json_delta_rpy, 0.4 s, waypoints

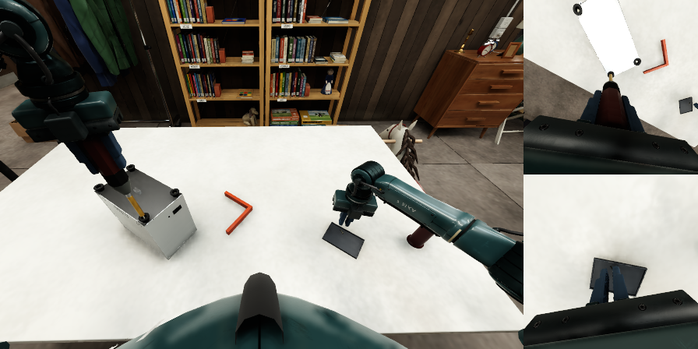R 486 -273 49, 0 0 -100, -22 -98 0, 9. L 402 284 370, 0 0 -100, 33 -95 0, 34. Base. Camera 112 0 613, 73 -1 -69, -1 -100 0

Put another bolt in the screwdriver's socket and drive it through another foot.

{"right": {"position": {"x": -0.2, "y": -0.1, "z": -0.1}, "grip": 0.09}, "left": {"position": {"x": -0.8, "y": -0.5, "z": -3.8}, "rotation": {"roll": 0.0, "pitch": -0.1, "yaw": 0.0}, "grip": 0.00}, "base": {"forward": 0.0, "left": 0.1, "turn_left": 0.0}}
